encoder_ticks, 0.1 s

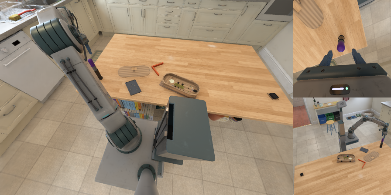R joints 40 37 -15 67 9 78 -36, 462 -454 240, 0 0 -100, 31 95 0, 64. Torso joints 431. Base. Head -80 58. Camera -65 82 668, 9 -52 -85, -99 -17 0
2504,2468,1876,2806,2156,2930,1638,64,431,0,0,2048,1137,2709

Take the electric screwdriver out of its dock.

2507,2476,1877,2811,2157,2918,1635,64,431,0,0,2048,1138,2709
